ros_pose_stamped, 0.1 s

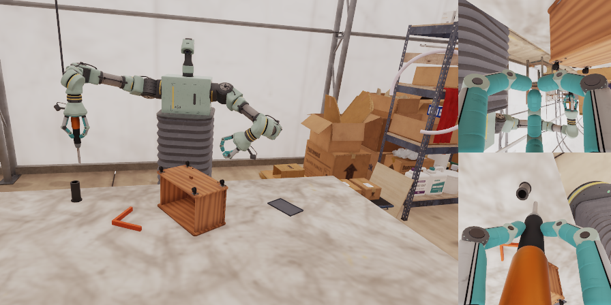R 511 -425 303, 2 -1 -100, -76 65 -2, 22, tips 0 -21 144, 15 8 144, -16 9 144. L 470 230 248, -25 -72 -65, 93 1 -38, 10, tips 0 13 132, 11 -6 133, -11 -7 133. Base. Camera 1846 237 705, -95 1 -31, -1 100 6
right_pose: {position: {x: 0.5109, y: -0.4247, z: 0.3033}, orientation: {x: -0.417, y: 0.909, z: -0.007, w: 0.006}}
right_gripper: {position: 0.0218}
right_thumb: {thumb_x: 0.0000, thumb_y: -0.0213, thumb_z: 0.1442}
right_index: {index_x: 0.0151, index_y: 0.0080, index_z: 0.1439}
right_middle: {middle_x: -0.0157, middle_y: 0.0095, middle_z: 0.1442}
left_pose: {position: {x: 0.4703, y: 0.2298, z: 0.2480}, orientation: {x: 0.581, y: 0.697, z: -0.394, w: 0.147}}
left_gripper: {position: 0.0098}
left_thumb: {thumb_x: 0.0000, thumb_y: 0.0128, thumb_z: 0.1323}
left_index: {index_x: 0.0114, index_y: -0.0063, index_z: 0.1329}
left_middle: {middle_x: -0.0109, middle_y: -0.0067, middle_z: 0.1327}
base: {forward: 0.0000, left: 0.0000, turn_left: 0.000}

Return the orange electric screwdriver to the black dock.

right_pose: {position: {x: 0.5425, y: -0.4320, z: 0.2676}, orientation: {x: -0.311, y: 0.950, z: -0.011, w: 0.014}}
right_gripper: {position: 0.0069}
right_thumb: {thumb_x: -0.0010, thumb_y: 0.0048, thumb_z: 0.1292}
right_index: {index_x: -0.0172, index_y: -0.0103, index_z: 0.1165}
right_middle: {middle_x: 0.0175, middle_y: -0.0104, middle_z: 0.1152}
left_pose: {position: {x: 0.4702, y: 0.2300, z: 0.2479}, orientation: {x: 0.581, y: 0.697, z: -0.394, w: 0.147}}
left_thumb: {thumb_x: 0.0000, thumb_y: 0.0123, thumb_z: 0.1323}
left_index: {index_x: 0.0110, index_y: -0.0065, index_z: 0.1321}
left_middle: {middle_x: -0.0106, middle_y: -0.0064, middle_z: 0.1327}
base: {forward: 0.0000, left: 0.0000, turn_left: 0.001}
